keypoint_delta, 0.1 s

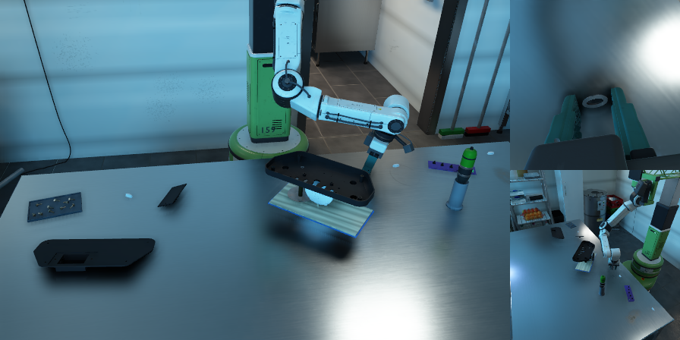R 379 828 1285, -22 97 10, 42 0 91, 33. Base. Camera 844, 0 55 84, 100 0 0

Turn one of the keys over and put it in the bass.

R500500500496500491504500509
